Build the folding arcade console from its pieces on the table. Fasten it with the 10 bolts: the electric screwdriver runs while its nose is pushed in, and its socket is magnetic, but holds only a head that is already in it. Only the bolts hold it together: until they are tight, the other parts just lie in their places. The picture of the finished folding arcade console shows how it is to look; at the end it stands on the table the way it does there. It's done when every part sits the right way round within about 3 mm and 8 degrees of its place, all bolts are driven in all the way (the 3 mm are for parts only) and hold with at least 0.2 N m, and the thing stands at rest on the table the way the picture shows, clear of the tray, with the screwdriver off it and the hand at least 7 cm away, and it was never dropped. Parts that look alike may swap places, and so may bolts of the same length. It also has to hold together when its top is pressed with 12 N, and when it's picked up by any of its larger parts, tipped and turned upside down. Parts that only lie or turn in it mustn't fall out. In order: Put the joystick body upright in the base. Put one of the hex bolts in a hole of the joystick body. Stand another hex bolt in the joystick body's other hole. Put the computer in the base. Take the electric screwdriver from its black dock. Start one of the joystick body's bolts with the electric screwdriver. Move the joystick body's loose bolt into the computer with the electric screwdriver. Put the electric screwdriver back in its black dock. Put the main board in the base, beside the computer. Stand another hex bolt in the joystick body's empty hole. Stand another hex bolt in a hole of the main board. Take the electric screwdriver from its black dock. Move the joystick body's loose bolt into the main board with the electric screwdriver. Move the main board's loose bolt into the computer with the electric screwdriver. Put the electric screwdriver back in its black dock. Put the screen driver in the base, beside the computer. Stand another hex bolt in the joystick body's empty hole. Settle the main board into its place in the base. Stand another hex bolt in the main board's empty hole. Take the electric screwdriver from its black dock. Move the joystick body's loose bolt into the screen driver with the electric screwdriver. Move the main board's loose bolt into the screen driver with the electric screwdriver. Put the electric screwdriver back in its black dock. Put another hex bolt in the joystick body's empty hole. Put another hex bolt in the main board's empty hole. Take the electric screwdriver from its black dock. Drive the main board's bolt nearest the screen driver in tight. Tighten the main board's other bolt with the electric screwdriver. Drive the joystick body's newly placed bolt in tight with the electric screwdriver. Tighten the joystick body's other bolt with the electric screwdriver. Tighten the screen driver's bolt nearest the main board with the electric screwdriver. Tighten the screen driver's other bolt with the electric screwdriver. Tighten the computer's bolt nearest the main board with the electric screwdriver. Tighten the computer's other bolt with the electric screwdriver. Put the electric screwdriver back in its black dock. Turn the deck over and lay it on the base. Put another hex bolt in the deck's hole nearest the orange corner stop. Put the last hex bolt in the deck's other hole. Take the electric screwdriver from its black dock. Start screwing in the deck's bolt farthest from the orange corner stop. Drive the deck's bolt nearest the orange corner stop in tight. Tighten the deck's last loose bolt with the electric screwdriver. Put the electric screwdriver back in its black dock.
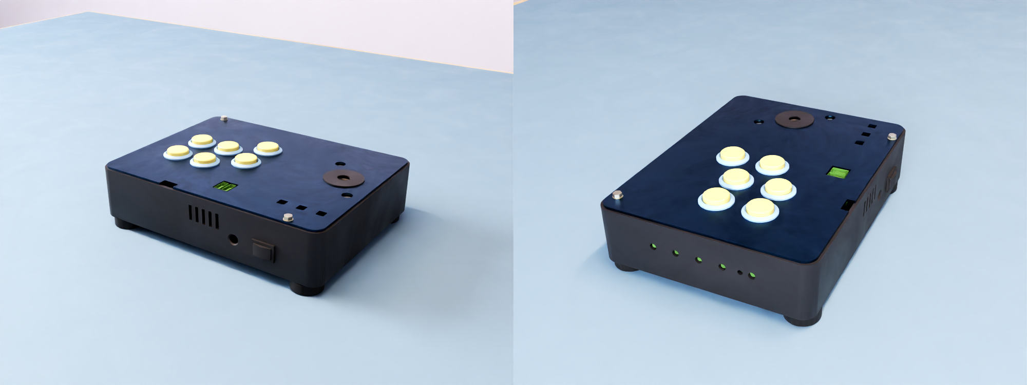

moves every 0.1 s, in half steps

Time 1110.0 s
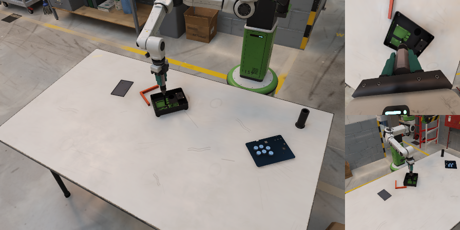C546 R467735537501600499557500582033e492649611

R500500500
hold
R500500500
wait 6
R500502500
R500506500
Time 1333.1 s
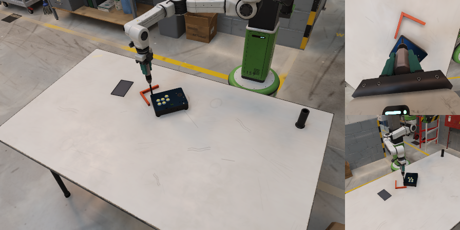C546 R447726551500600500547499588033e497665616

R502498499498456501500
R499498498500456500500
R499498498500456500500
R500498500498456501500
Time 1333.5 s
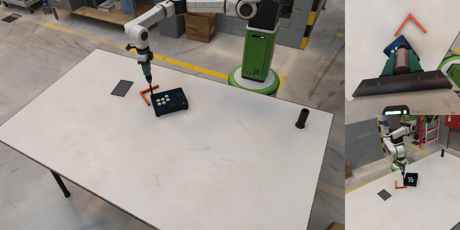C546 R447726551500600501515499599033e497664616

R500498500498456501500
R500500500498456501500
R499500498498456501500
R499500498498460501500
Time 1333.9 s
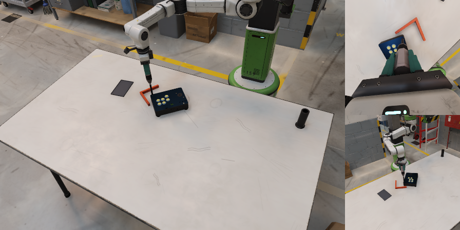C546 R447726551500600500482500598033e497664616

R500500500498476501500
hold
R501500502
hold
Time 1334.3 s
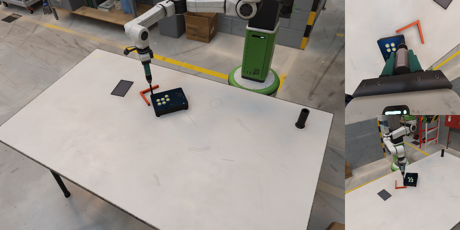C546 R447726551500600500472500596033e497664616

R501500502
hold
R502498504
hold
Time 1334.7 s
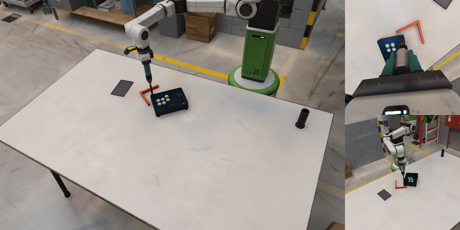C546 R447726551500600499472500596033e497664617

hold
hold
hold
hold
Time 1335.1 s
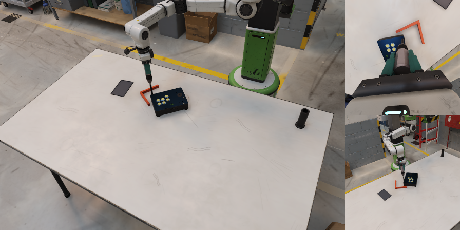C546 R447726551500600499472501596033e497664617

hold
hold
hold
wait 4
R501496502
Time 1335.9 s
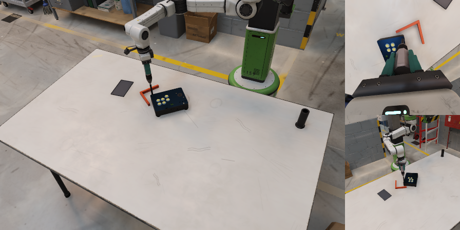C546 R447726551500600499472501596033e497664617

hold
hold
hold
R501498502
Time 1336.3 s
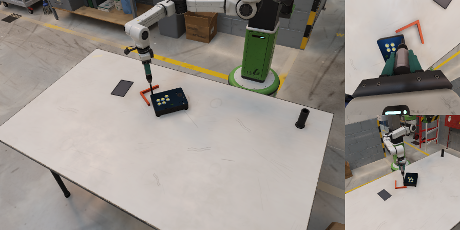C546 R447726551500600500472500596033e497664617

hold
R501498502
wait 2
R500500500
hold
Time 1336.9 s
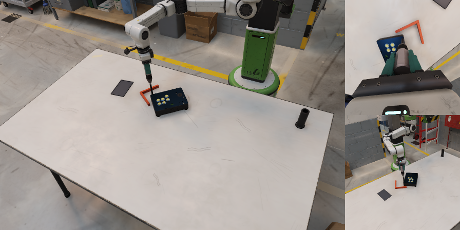C546 R447726552500600500472500596033e497664618

hold
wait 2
R501498502
hold
R500496500
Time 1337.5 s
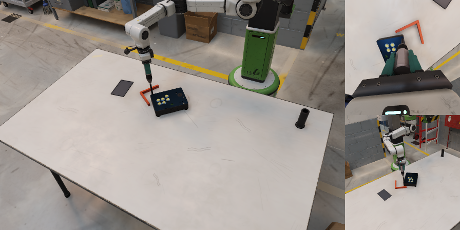C546 R447726552500600499472501596033e497664618

R500494500
hold
hold
R500498500
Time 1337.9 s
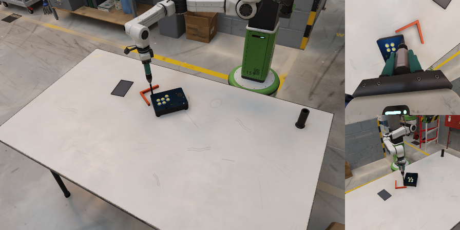C546 R447726552500600499472501596033e497664618

R500500500
hold
hold
R500500500
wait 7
R499496498
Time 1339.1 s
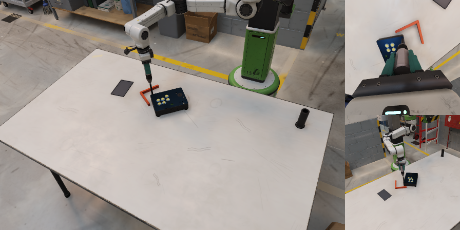C546 R447726552500600500472500596033e497664617

hold
R502494499
hold
R500496500
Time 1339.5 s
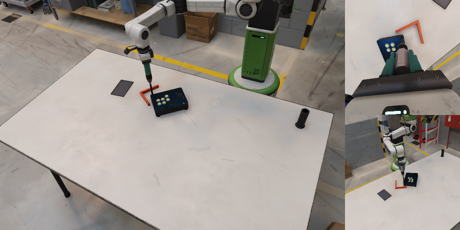C546 R447726552500600500472500596033e497664617

R500498500
hold
R500500500
hold
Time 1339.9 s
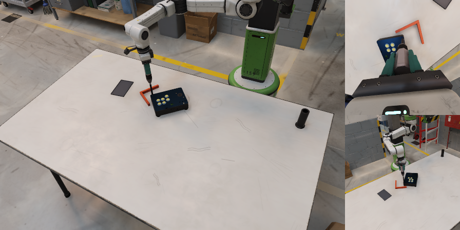C546 R447726552500600500472500596033e497664617

hold
R501498502
hold
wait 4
R500500500
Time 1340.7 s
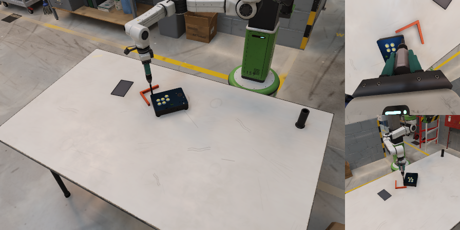C546 R447726552500600499472501596033e497664618

R500504500
R500508500
R500514500
R502514499
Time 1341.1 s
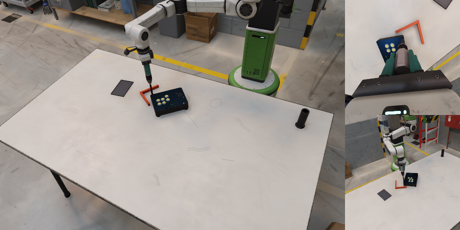C546 R447727552500600500472500596033e497664617

hold
R501510502
R501512502500500500500
R501514502
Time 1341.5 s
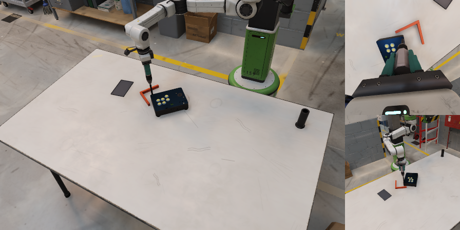C546 R447728552500600500472500596033e497665617

R500518500
R500520500
R500522500
R501524502
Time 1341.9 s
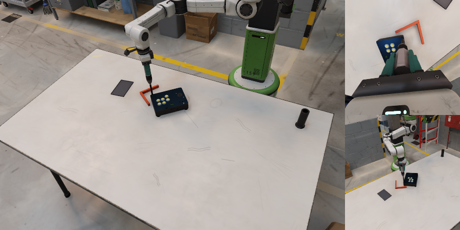C546 R447728551500600500472500596033e497664617

R501526502
hold
hold
hold
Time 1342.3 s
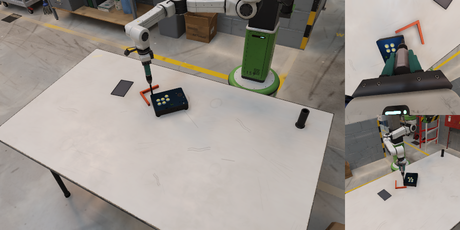C546 R447728551500600500472500596033e497665617

hold
hold
hold
hold
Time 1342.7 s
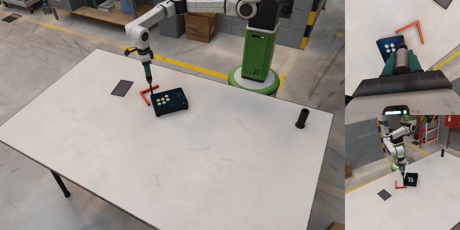C546 R447728551500600500472500596033e497665617

hold
hold
hold
hold
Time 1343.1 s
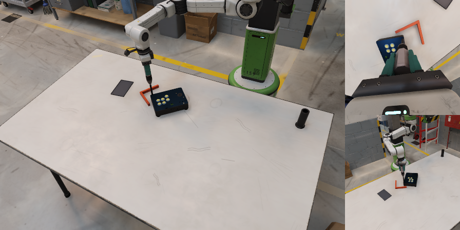C546 R447728551500600500472500596033e497665617

hold
hold
hold
hold
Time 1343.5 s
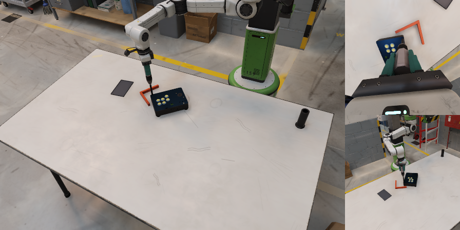C546 R447728551500600500472500596033e497665617

hold
hold
hold
hold
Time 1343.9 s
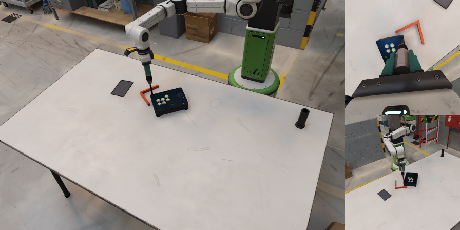C546 R447728551500600500472500596033e497665617

hold
hold
hold
hold
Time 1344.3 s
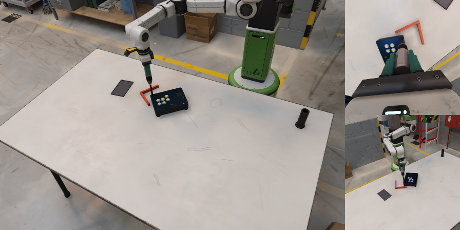C546 R447728551500600500471500596033e497665617

hold
hold
hold
hold
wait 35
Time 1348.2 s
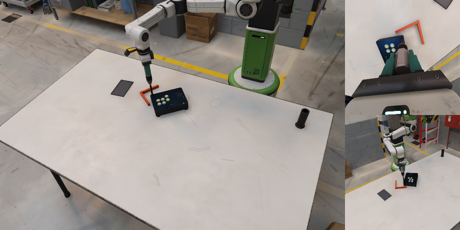C546 R447728551500600500472500596033e497665617

hold
hold
hold
hold
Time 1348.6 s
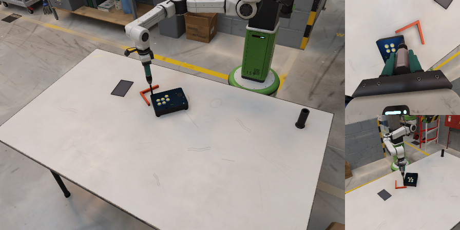C546 R447728551500600500472500596033e497665617

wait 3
R501514502
R501506502
R500502500
R501498502
R499500507496500497500
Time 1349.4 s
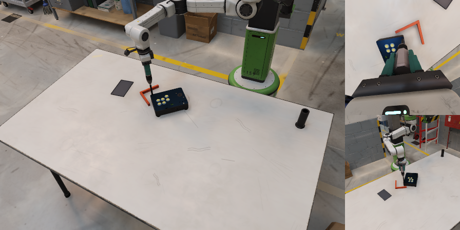C546 R447728551500600500472500596033e497664617

R497502515489500496500
R495504525484500495500
R492504533478500493500
R490506541474500493500
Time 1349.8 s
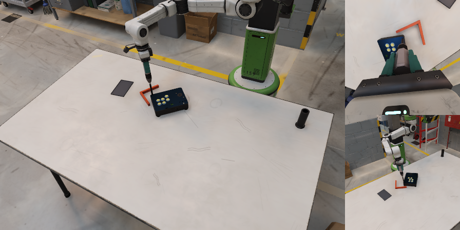C546 R446728556503599488472512595033e500668624

R488508547471500492500
R489510544470500490500
R490512541471500492500
R494512532477500494500
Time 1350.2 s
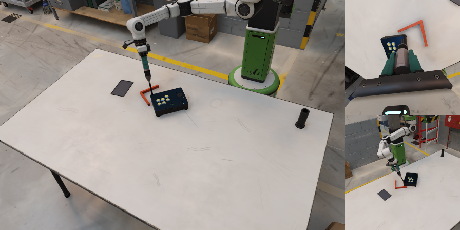C546 R443730566509594467473534590033e506677632

R496510522481500494500
R496504511
R499500503
R501496502
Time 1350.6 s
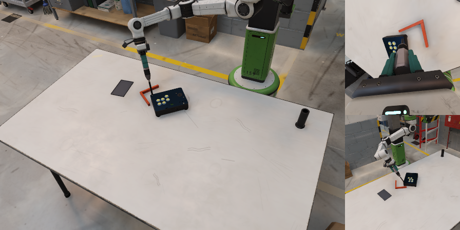C546 R442731569511591459474542587033e508680633

R502492504
R501488506
R499484507499500498500
R503480501499502498500
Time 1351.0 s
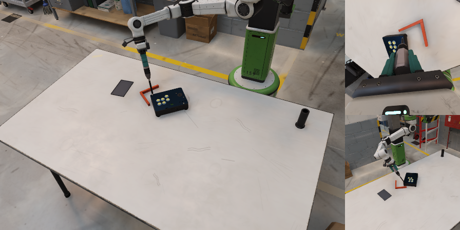C546 R442729570512591459475542587033e508679634

R512476492502506499500
R528478479507514496500
R544482467512520494500
R561482451517526494500
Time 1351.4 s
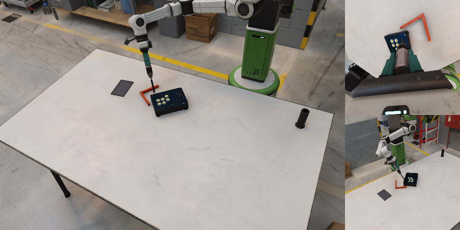C546 R448725566510592463484538591033e508676636

R572480443519532493500
R579478440519534493500
R581478439520536495500
R578478438520538495500e480468474
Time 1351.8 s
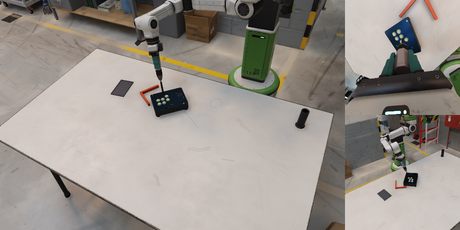C546 R464722553506597475509524597033e507669636

R577478439520538495500
R577478439519538497500
R579480440520538499500
R574482442518536500500
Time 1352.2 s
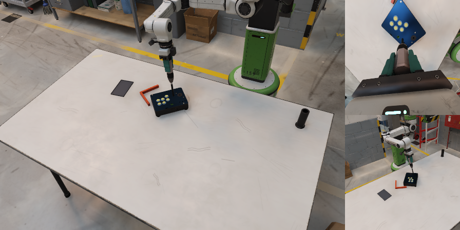C546 R481718540503599489536510593033e501662626

R565484447516532501500
R553488459512526501500
R542490468510520502500
R526496480505514502500
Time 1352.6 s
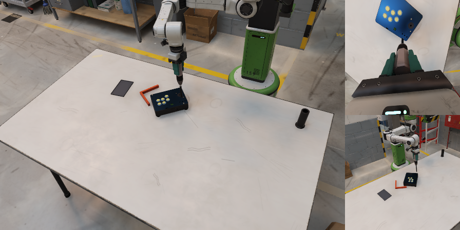C546 R492715531500600498554501584033e496656614

R516502487503506501500
R506504495
hold
R500498500500502500500
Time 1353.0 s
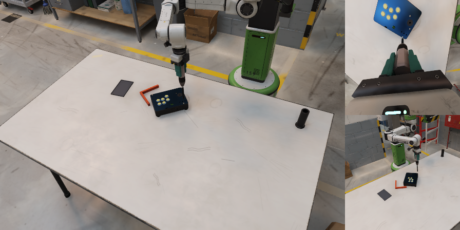C546 R494716529500600500556500583033e495656612

hold
hold
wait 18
R500500500
R500512500
